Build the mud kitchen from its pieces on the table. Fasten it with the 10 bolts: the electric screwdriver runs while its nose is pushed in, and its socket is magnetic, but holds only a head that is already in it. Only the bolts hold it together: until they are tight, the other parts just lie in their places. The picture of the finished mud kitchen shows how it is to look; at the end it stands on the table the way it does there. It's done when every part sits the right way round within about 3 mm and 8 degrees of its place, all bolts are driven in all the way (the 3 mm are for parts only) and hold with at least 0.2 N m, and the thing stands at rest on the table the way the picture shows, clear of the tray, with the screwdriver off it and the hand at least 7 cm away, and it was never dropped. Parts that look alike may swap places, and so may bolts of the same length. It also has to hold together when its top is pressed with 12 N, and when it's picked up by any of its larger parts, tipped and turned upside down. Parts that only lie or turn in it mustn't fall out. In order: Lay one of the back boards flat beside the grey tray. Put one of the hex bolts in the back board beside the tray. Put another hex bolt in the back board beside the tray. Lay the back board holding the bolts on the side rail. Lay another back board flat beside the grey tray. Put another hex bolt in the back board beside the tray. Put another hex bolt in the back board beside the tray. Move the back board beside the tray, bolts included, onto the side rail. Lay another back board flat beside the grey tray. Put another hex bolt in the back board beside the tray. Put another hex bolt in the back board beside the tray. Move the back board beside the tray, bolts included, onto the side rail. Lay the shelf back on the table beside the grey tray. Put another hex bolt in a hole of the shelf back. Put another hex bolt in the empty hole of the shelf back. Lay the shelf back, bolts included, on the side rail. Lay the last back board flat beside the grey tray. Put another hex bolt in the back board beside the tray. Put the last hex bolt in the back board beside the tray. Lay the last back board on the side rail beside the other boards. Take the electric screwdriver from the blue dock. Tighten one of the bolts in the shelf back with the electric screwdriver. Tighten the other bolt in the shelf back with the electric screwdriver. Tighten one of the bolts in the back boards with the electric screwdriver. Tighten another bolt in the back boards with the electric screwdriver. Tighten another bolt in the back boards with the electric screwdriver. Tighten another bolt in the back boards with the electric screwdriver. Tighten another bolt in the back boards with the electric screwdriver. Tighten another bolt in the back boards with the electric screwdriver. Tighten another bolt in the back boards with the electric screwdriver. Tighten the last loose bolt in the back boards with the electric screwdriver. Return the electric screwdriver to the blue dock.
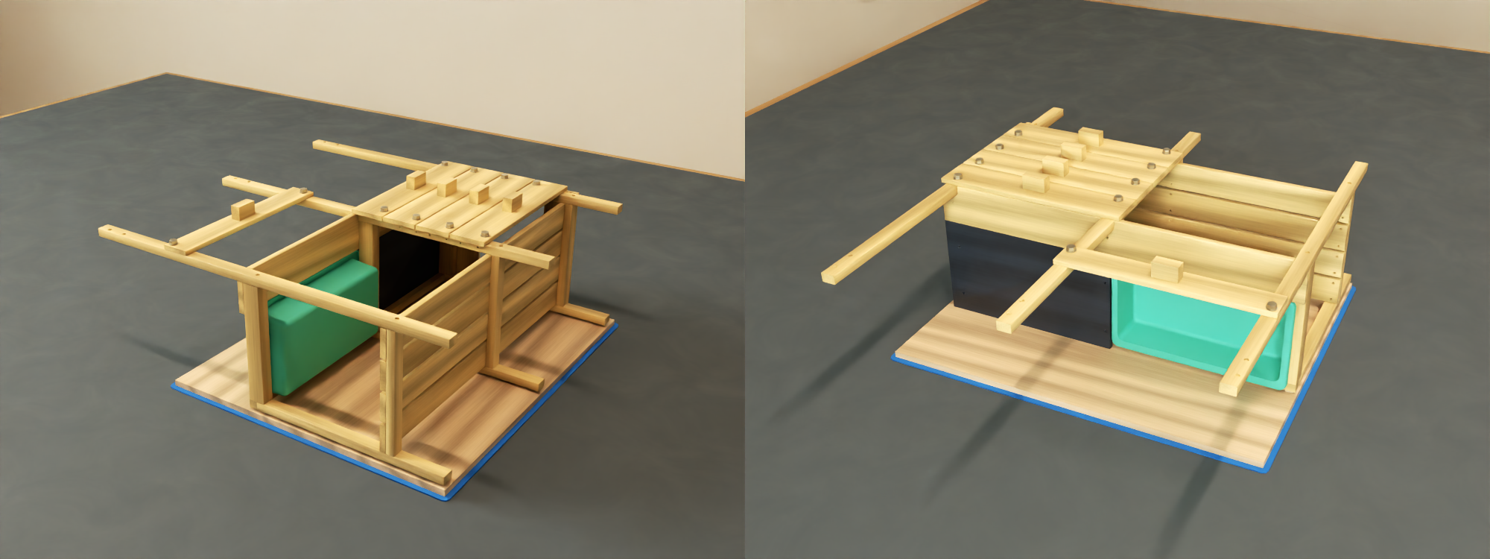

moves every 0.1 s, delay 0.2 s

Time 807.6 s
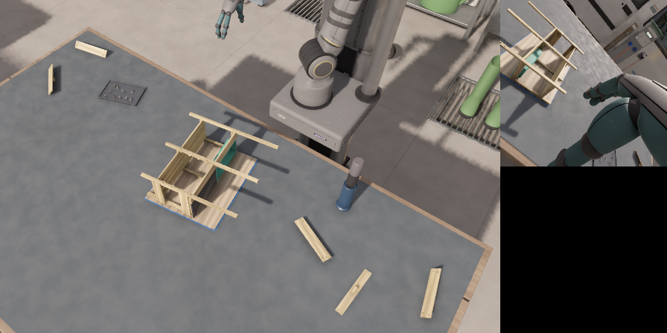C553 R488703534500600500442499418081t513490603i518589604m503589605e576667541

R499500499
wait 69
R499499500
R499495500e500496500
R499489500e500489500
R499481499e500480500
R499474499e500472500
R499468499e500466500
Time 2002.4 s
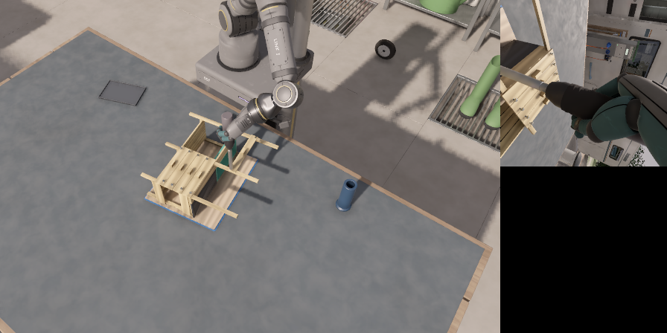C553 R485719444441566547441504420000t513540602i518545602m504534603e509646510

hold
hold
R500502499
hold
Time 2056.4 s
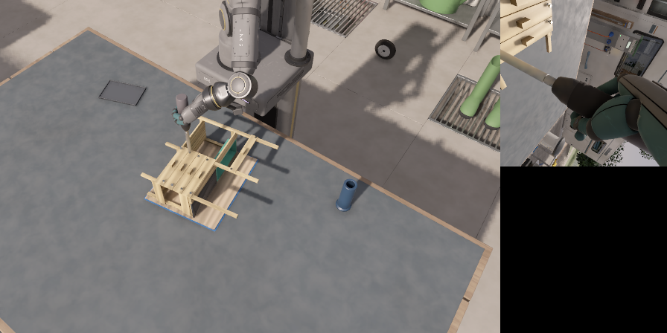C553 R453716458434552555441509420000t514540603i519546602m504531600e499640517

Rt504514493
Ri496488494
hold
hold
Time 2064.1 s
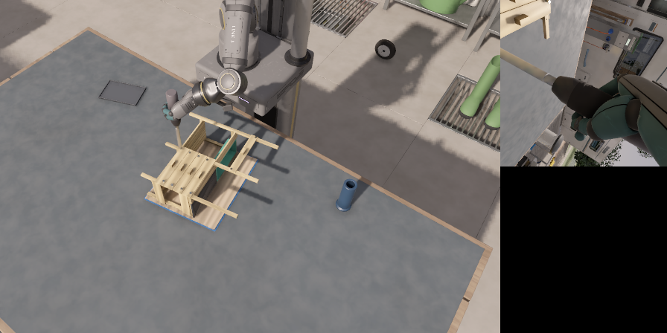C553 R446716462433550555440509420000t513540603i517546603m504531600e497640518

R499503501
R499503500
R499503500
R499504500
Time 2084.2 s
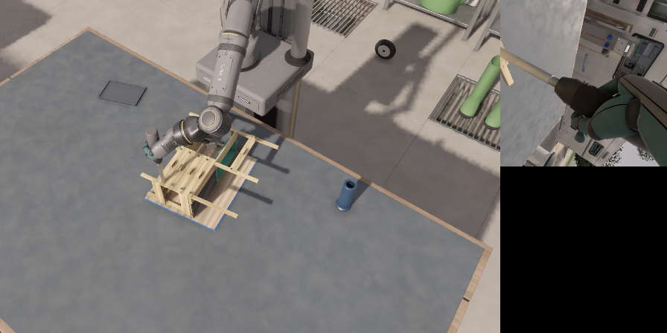C553 R437720432433550555441510420000t513541603i518547603m504528598e497656495

R499492502
R499484502
R499485502
Rt506515493
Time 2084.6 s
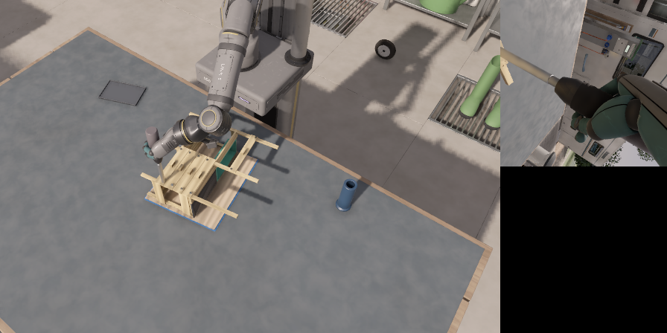C553 R437719432433550555441510420000t513540603i517547603m504528597e497656496

hold
R499499500
hold
hold
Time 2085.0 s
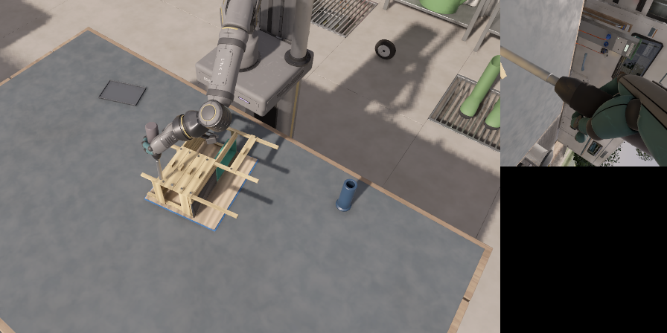C553 R437716432433550555441510420000t514540603i517547603m504528597e497654497

hold
hold
hold
Rt505514493
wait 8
Rt505514494
hold
Ri500488495
R500499500
R503498499500500499500
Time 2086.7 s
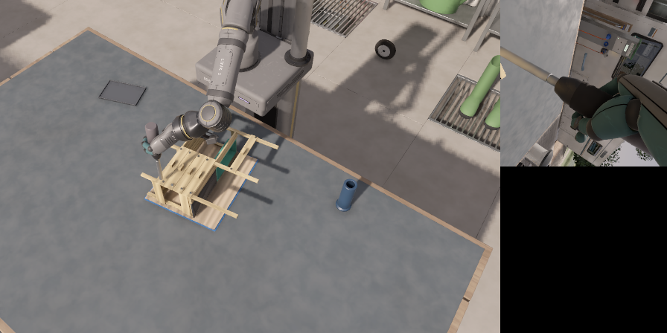C553 R437716432433549556441510420000t513540603i517547603m504528597e497654497

R506498497500500498500
R510497494500500497500
R512497491501500497500
R512497491501500497500
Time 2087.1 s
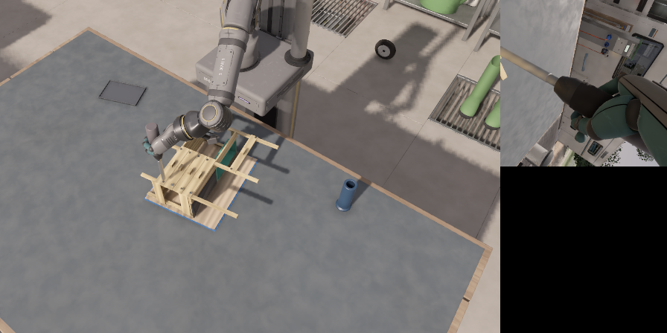C553 R439716432434550556441511420000t514540603i518546603m504528597e497655497

R509498493
R505499496500500498500
R502500498
R500500499
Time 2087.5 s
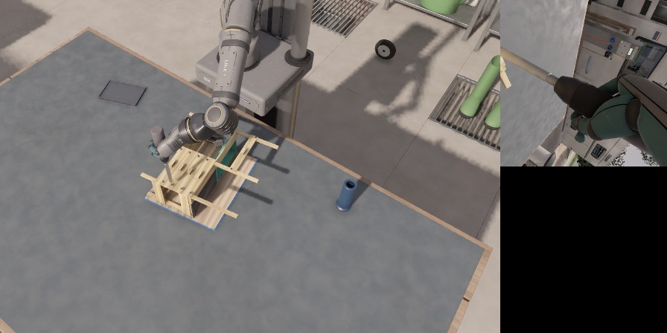C553 R443715429435551556441513420000t514540603i518546603m504528597e498656496

hold
Ri498488494
hold
Ri499488495
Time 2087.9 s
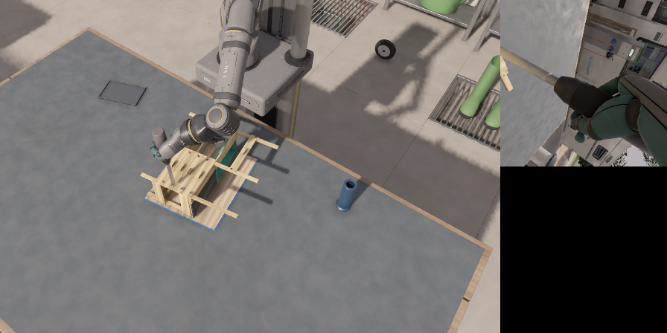C553 R444715428436552556442514420000t514540603i518546603m504528597e498657495

Rt505515493i500490496m500500501
hold
Ri499489495
Rm500499499
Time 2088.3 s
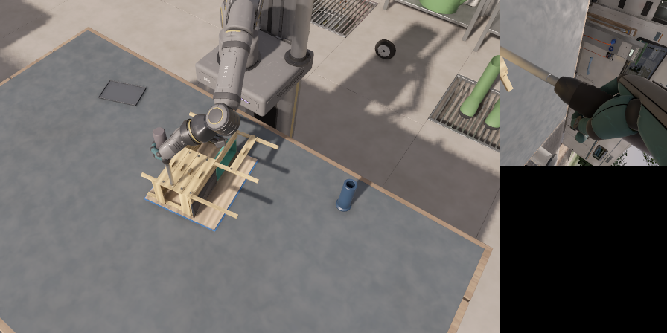C553 R444715428436552556442514420000t513540603i517546603m504528597e498657495

hold
Ri501489495
hold
hold
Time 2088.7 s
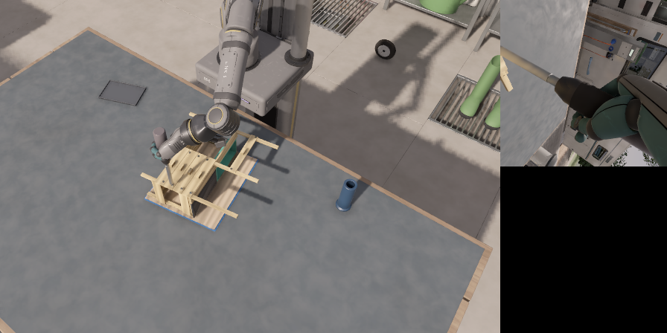C553 R444715428436552556442514420000t513540603i516547603m504528598e498657495

Ri499488495
hold
hold
Rt504514494
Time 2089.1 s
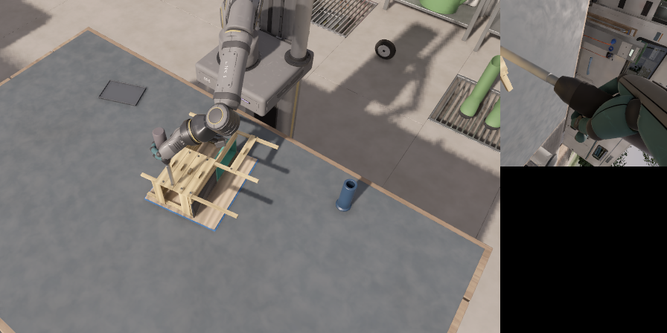C553 R444715428436552556442514420000t514540603i518546603m504528598e498657495

Ri500488495
hold
hold
hold
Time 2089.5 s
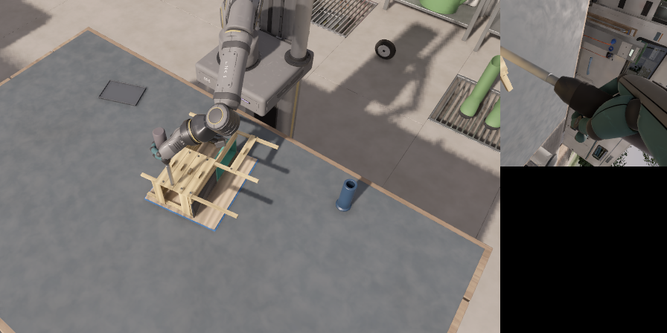C553 R444715428436552556442514420000t513540603i518546603m504528598e498657495

Ri498488494
hold
hold
Rt504515493i500490496
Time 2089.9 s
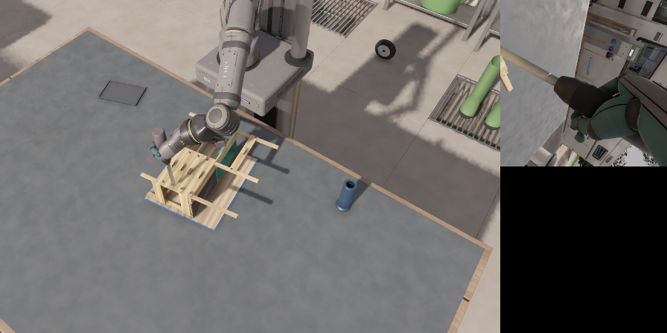C553 R444715428436552556442514420000t513540603i517546603m504528598e498657495

hold
R499501501
R498504502i499488495
R498505502t504514494
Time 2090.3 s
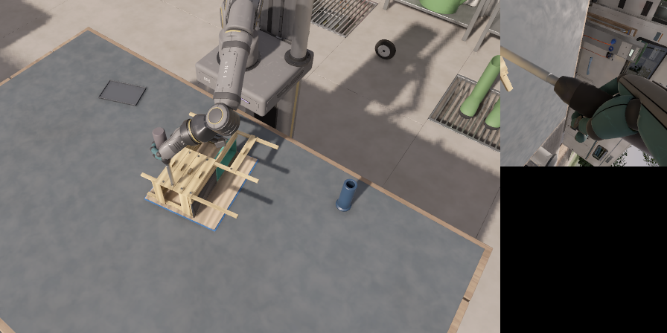C553 R444715428436552556442514420000t513540603i518546603m504528598e498657495

R498504502
R499503501i500489495
R499503501t504515493
R499503501
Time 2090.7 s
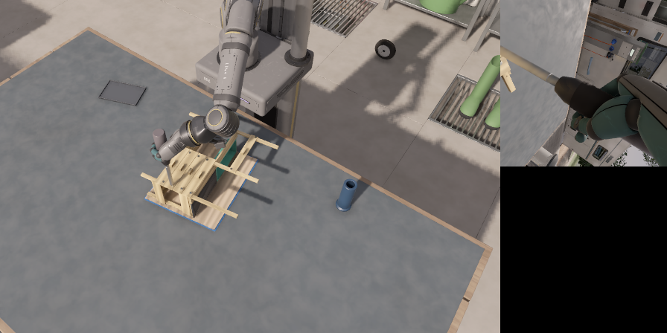C553 R443717428436552556442514420000t513540603i516547603m504528598e498657495

R499502501
R500502501
R499501500
hold
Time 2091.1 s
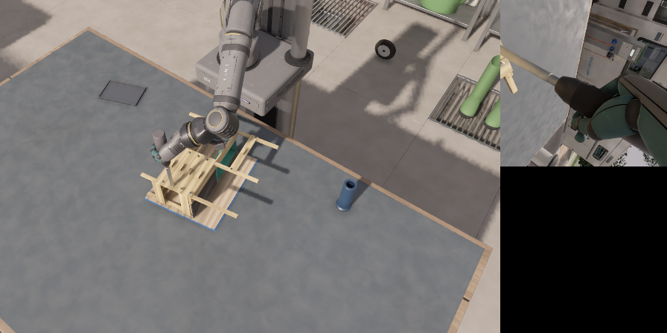C553 R443718428436552556442514420000t513540603i516547603m504528598e498657494

R499502501
R499502501
R499503501
hold
R499503501
hold
Rt504514494
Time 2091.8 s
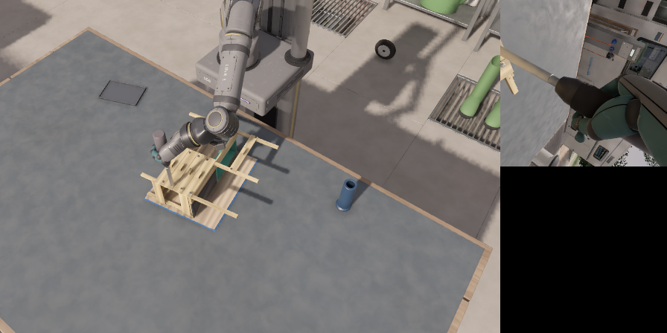C553 R443719428436552556442514420000t513540603i516547603m504528598e498657494

hold
hold
hold
Rt504515493i501488495
